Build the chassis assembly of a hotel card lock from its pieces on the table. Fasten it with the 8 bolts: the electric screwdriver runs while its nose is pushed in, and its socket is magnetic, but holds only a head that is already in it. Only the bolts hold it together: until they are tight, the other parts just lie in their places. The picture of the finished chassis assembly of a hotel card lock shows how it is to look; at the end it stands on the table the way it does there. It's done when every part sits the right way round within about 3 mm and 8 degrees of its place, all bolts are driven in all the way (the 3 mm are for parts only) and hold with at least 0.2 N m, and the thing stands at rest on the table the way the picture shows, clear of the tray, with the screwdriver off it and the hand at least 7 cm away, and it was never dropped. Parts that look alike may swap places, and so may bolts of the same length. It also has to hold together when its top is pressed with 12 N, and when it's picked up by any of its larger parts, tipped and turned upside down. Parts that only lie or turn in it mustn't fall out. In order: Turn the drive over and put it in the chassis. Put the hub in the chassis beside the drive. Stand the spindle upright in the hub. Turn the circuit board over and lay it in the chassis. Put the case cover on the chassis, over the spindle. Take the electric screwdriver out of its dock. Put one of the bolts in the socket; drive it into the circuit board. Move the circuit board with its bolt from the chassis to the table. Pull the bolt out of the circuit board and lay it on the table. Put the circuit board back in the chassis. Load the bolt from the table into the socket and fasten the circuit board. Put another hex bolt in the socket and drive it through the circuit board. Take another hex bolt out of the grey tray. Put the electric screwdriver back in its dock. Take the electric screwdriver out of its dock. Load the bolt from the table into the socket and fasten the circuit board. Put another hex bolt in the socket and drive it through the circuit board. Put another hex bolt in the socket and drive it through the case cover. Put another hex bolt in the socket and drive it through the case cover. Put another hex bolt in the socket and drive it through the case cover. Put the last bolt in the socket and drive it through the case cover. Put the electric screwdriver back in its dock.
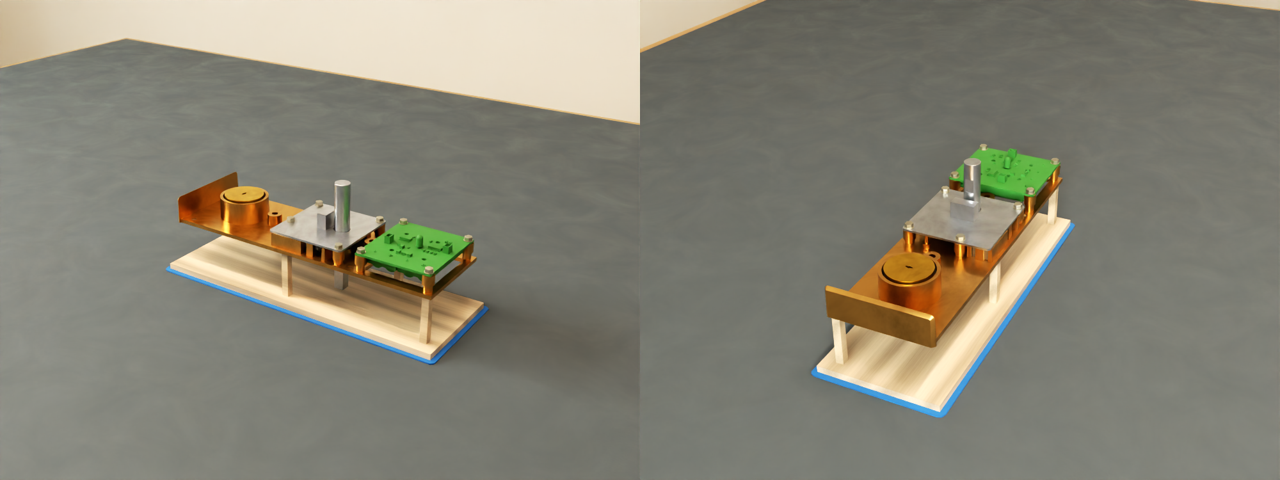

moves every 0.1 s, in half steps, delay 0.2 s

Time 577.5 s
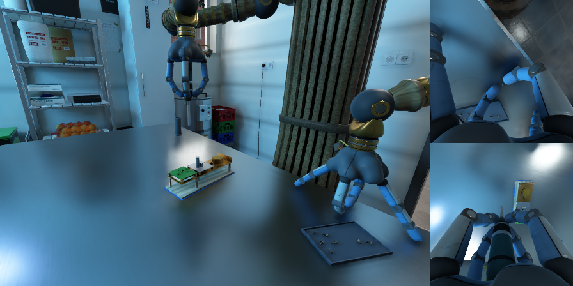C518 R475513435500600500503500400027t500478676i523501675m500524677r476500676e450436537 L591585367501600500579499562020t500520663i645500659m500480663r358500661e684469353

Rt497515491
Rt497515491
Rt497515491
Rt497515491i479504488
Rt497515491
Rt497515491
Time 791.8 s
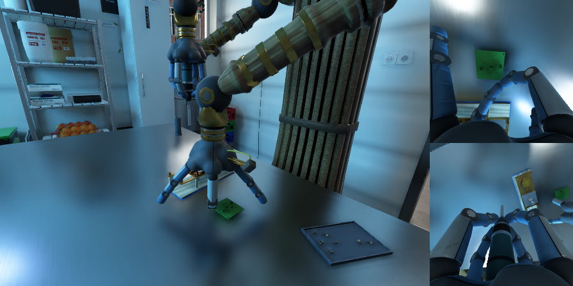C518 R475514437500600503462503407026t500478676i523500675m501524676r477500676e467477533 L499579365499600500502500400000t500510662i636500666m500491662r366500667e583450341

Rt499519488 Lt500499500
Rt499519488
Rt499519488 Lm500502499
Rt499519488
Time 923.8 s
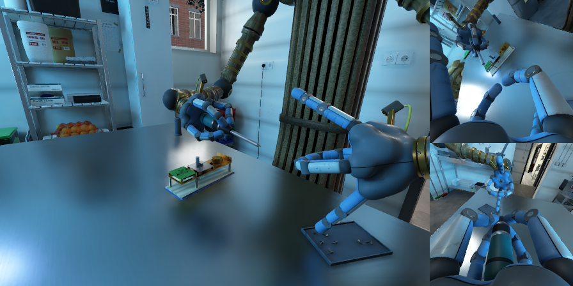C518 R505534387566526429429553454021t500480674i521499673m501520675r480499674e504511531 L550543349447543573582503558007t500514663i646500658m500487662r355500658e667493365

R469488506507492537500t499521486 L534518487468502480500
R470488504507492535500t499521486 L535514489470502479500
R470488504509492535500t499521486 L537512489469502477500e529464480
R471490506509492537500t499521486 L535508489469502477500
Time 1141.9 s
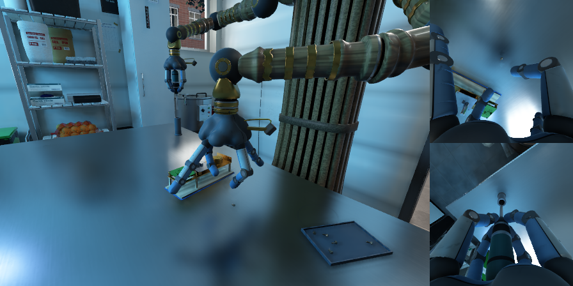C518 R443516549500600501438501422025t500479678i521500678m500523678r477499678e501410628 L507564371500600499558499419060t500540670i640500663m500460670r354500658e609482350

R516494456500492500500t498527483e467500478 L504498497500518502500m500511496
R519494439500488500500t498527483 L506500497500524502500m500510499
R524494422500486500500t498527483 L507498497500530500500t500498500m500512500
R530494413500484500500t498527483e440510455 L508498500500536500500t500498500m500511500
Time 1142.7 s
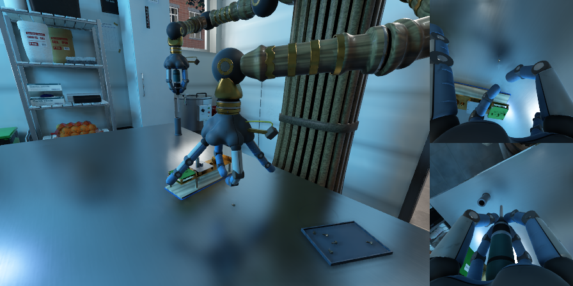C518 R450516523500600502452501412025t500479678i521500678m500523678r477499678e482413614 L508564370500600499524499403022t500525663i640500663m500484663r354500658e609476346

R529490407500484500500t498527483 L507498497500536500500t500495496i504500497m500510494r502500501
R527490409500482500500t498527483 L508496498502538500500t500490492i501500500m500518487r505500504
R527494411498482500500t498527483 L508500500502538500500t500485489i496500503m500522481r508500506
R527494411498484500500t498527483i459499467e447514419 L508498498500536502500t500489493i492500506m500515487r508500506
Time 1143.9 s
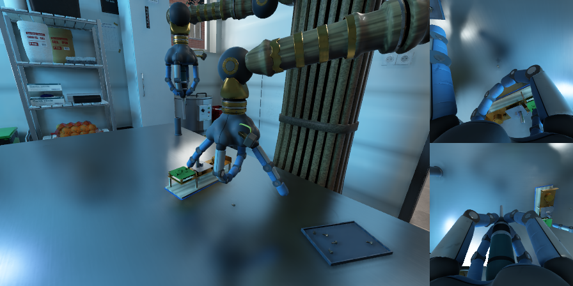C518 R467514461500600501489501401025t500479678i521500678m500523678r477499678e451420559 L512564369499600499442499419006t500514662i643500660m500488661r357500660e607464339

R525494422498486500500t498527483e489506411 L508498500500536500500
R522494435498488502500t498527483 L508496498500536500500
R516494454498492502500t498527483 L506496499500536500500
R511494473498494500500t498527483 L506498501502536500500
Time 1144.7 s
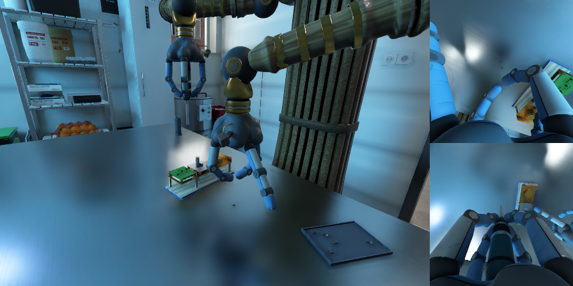C518 R473513437499600501505501400025t500479678i521500678m500523678r477499678e448421537 L514564368499600500407500463009t500514663i646500658m500486662r355500658e606457335

Rt498527483 L504530501500514500500
Rt498527483 L502538502500508500500
Rt498527483 L502538500e486516511
Rt498527483 L502534500
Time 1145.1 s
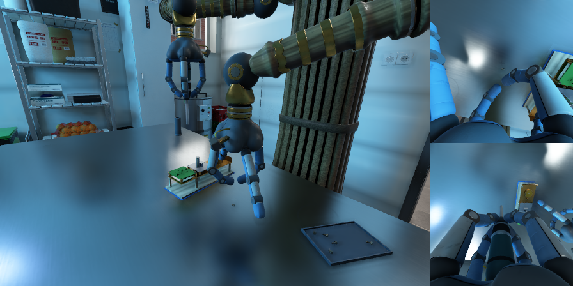C518 R473513437499600500505500400025t500479678i521500678m500523678r477499678e448422537 L515569368499600501402499478009t500514663i646500658m500486662r354500658e605459337

Rt498527483 L502524500
Rt498527483 L502514502
Rt498527483 L502506502
Rt498527483
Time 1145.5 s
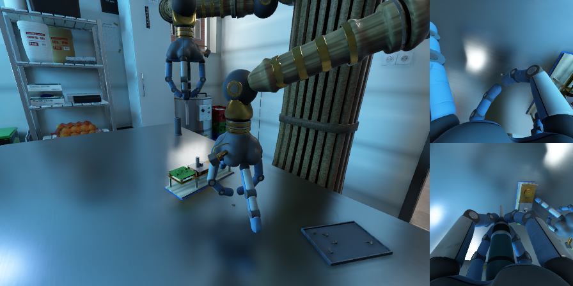C518 R473513437500600500505500400025t500479678i521500678m500523678r477499678e448422537 L515576368500600501402500479009t500514663i646500658m500486662r354500658e604461338

Rt498527483
Rt498527483
Rt498527483
Rt498527483
Rt498527483i460499468r539499472
Rt498527483
Rt498527483
Rt498527483
Rt498527483
Rt498527483
Rt498527483
Rt498527483
Rt498527483
Rt498527483
Rt498527483
Rt498527483
Rt498527483
Rt498527483
Rt498527483
Rt498527483
Rt498527483
Rt498527483
Rt498527483
Rt498527483
Rt498527483
Rt498527483
Rt498527482
Rt498527483
Rt498527483
Rt498527483
Rt498527483
Rt498527483
Rt498527483
Rt498527483
Rt498527483 L500500502
Rt498527483 L500508502
Rt498527483 L500516502
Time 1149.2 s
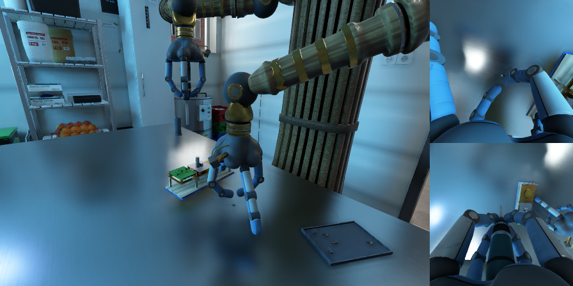C518 R473513437499600500505500400025t500479678i521500678m500523678r477499678e448422537 L515577368499600501402500479009t500514663i646500658m500486662r354500658e604462338

Rt498527483 L500524502
Rt498527483 L500526502
Rt498527483 L502522502
Rt498527483 L502516502
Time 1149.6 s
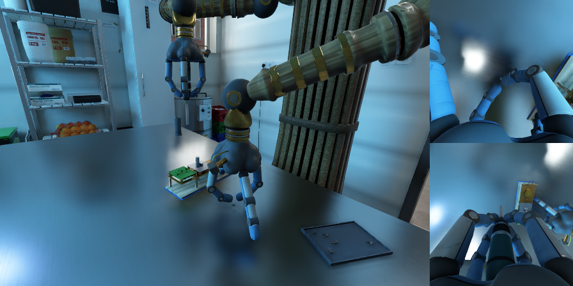C518 R473513437499600500505500400025t500479678i521500678m500523678r477499678e448422537 L514582368499600501402500478009t500514663i646500658m500486662r354500658e603464340

Rt498527483 L502512502
Rt498527483 L502506502
Rt498527483
Rt498527483i460499469 L500498500
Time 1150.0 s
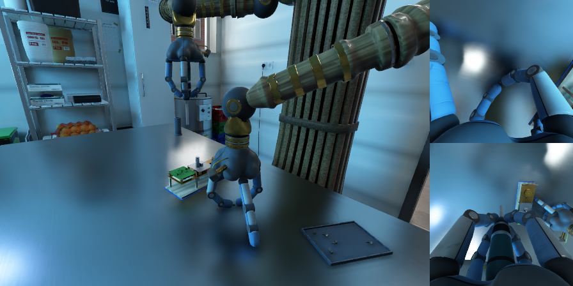C518 R473513437499600500505500400025t500479678i521500678m500523678r477499678e448422537 L515585369499600501402500479009t500514663i646500658m500486662r354500658e603466341

Rt498527483
Rt498527483
Rt498527483
Rt498527483
Rt498527483
Rt498527483
Rt498527483
Rt498527483
Rt498527483
Rt498527483
Rt498527483
Rt498527483
Rt498527483
Rt498527483
Rt498527483
Rt498527483
Rt498527483
Rt498527483
Rt498527483
Rt498527483 Lt500495500m500504501
Rt498527482m500461471
Rt498527482 Lt500495500m500505500
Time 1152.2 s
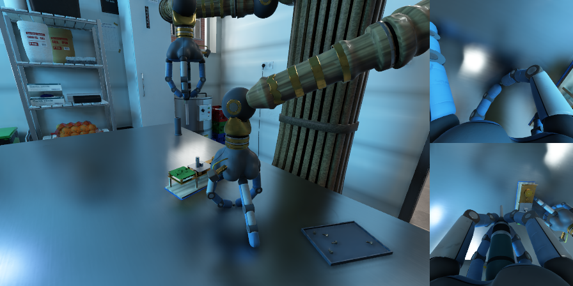C518 R473513437500600500505500400025t500479678i521500678m500523678r477499678e448422537 L514585368499600501402500479008t500514663i646500658m500486662r354500658e603466341

Rt498527482 Lm500506499
Rt498527483 Lt500500499i499500501m500502498r501500501
Rt498527483 Li497500503r503500503
Rt498527482 Li496500504r504500503
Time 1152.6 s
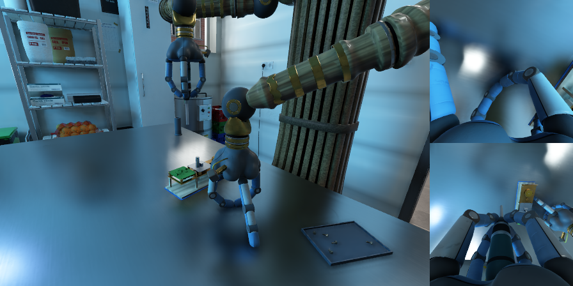C518 R473513437499600500505500400025t500479678i521500678m500523678r477499678e448422537 L514585368499600501402499479000t500510664i646500658m500490664r354500658e603466341

Rt498527482 L502500502i497500502r504500503
Rt498527482r540500471 L502496502i499500501r503500502
Rt498527482 L502490502i499500500m499500500
Rt498527483 L502488500i498500501
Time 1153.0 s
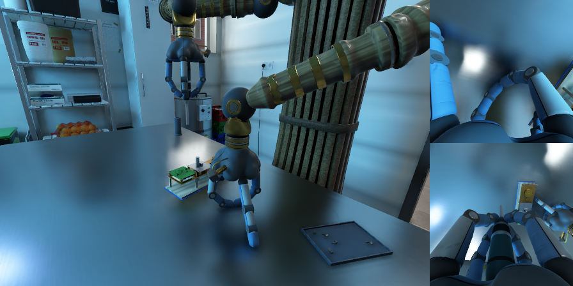C518 R473513437500600500505500400025t500479678i521500678m500523678r477499678e448422537 L514585368499600501402500479000t500510662i642500661m500490662r359500661e603466341

Rt498527483
Rt498527482 Lm501500500
Rt498527482
Rt498527482 L500498502
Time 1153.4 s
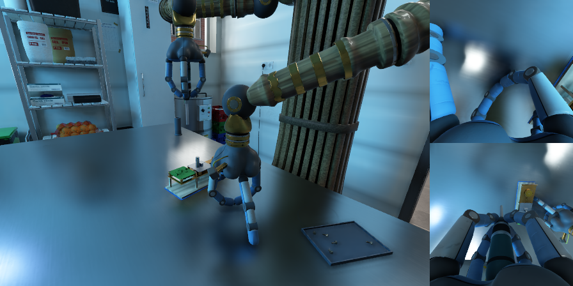C518 R473513437500600500505500400025t500479678i521500678m500523678r477499678e448422537 L515583368499600501402499479000t500510662i640500662m499490662r360500662e603465340

Rt498527483
Rt497527483
Rt497527482
Rt497527482
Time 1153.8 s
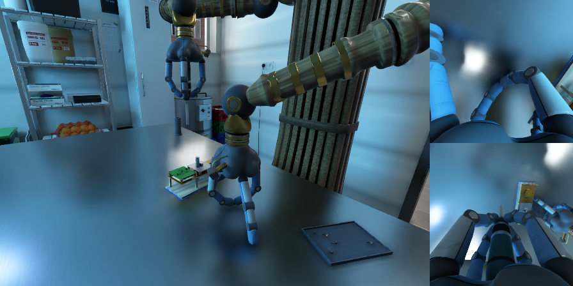C518 R473513437500600500505500400025t500479678i521500678m500523678r477499678e448422537 L514583368499600501402500479000t500510662i640500662m500490662r360500662e603465341

Rt497527482
Rt497527483
Rt497527483i461499469
Rt497527482r540499471
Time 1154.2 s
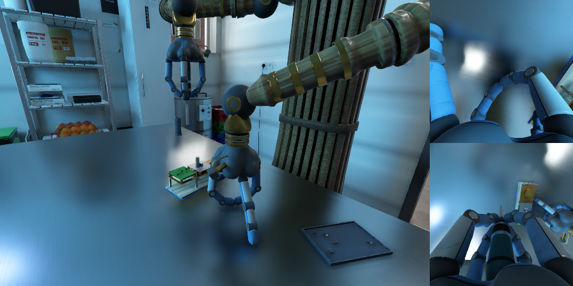C518 R473513437500600500505500400025t500479678i521500678m500523678r477499678e448422537 L514583368499600501402500479000t500510662i640500662m500490662r360500662e603465341

Rt497527482
Rt497527482
Rt497527482
Rt497527482
Rt497527482
Rt497527482
Rt497527482
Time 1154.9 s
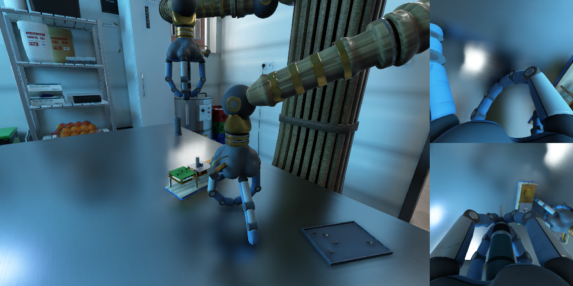C518 R473513437500600500505500400025t500479678i521500678m500523678r477499678e448422537 L514583368499600501402500479000t500510662i640500662m500490662r360500662e603465341

Rt497527482
Rt497527482
Rt497527483
Rt497527483
Rt497527483
Rt497527483
Rt497527483
Rt497527483
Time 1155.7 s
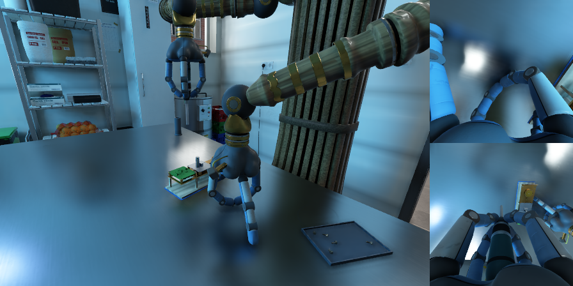C518 R473513437500600500505500400025t500479678i521500678m500523678r477499678e448422537 L514583368499600501402500479000t500510662i640500662m500490662r360500662e603465341

Rt497527483i461499470
Rt497527483
Rt497527483
Rt497527483
Rt497527483
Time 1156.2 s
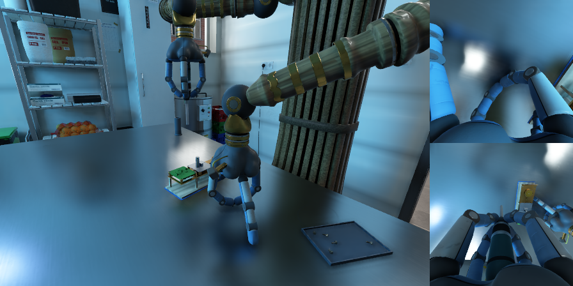C518 R473513437500600500505500400025t500479678i521500678m500523678r477499678e448422537 L514583368499600501402500479000t500510662i640500662m500490662r360500662e603465341

Rt497527483
Rt497527483
Rt497527483
Rt497527483
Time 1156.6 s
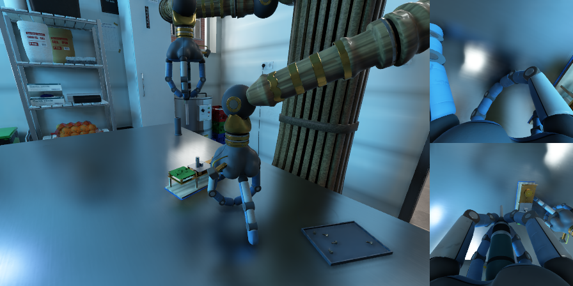C518 R473513437500600500505500400025t500479678i521500678m500523678r477499678e448422537 L514583368499600501402500479000t500510662i640500662m500490662r360500662e603465341

Rt497527483
Rt497527483
Rt497527483
Rt497527483
Rt497527483
Rt497527483
Rt497527483
Rt497527483
Rt497527483
Rt497527483
Rt497527483
Rt497527483
Rt497527483
Rt497527483
Rt497527483
Rt497527483
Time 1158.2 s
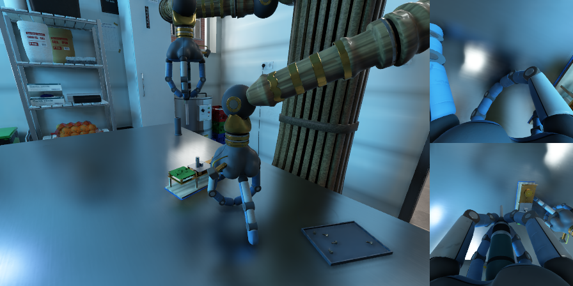C518 R473513437500600500505500400025t500479678i521500678m500523678r477499678e448422537 L514583368499600501402500479000t500510662i640500662m500490662r360500662e603465341

Rt497527483
Rt497527483
Rt497527483
Rt497527483
Rt497527483
Rt497527483
Rt497527482
Rt497527482
Rt497527482
Rt497527482
Rt497527482
Rt497527482
Rt497527482
Rt497527482
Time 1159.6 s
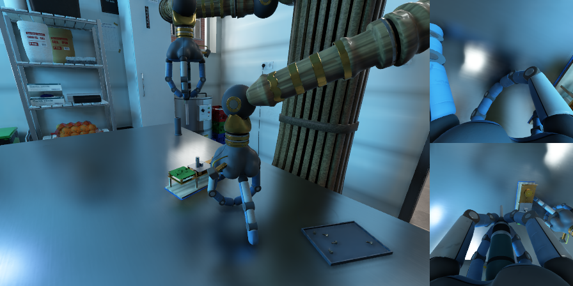C518 R473513437500600500505500400025t500479678i521500678m500523678r477499678e448422537 L514583368499600501402500479000t500510662i640500662m500490662r360500662e603465341

Rt497527482
Rt497527482
Rt497527482
Rt497527482
Rt497527483
Rt497527483
Rt497527482
Rt497527482r540499470
Rt497527483
Rt497527483
Rt497527482
Rt497527482
Rt497527482
Rt497527483
Rt497527483
Rt497527482
Rt497527482
Rt497527482
Rt497527482
Rt497527482
Rt497527483
Rt497527483
Rt497527483
Rt497527483
Rt497527483
Rt497527483
Rt497527483
Rt497527483
Rt497527483
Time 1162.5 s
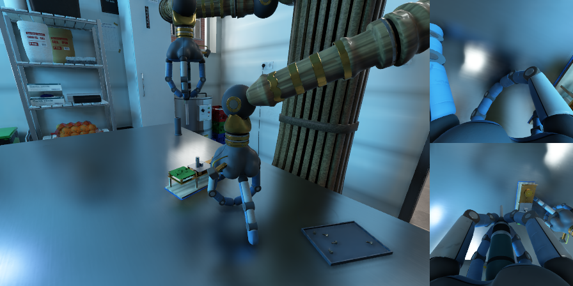C518 R473513437500600500505500400025t500479678i521500678m500523678r477499678e448422537 L514583368499600501402500479000t500510662i640500662m500490662r360500662e603465341

Rt497527483i462499471
Rt497527483
Rt497527483
Rt497527483
Rt497527483
Rt497527483
Rt497527483
Rt497527483
Rt497527483
Rt497527483
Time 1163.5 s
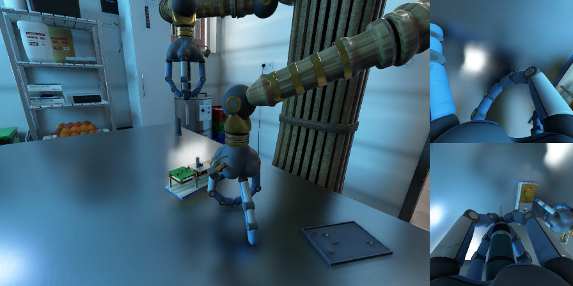C518 R473513437500600500505500400025t500479678i521500678m500523678r477499678e448422537 L514583368499600501402500479000t500510662i640500662m500490662r360500662e603465341

Rt497527483
Rt497527483
Rt497527483
Rt497527483
Rt497527483
Rt497527483
Rt497527483
Rt497527483r541500470
Rt497527483
Rt497527483m499461471
Rt497527483
Rt497527483
Rt497527483
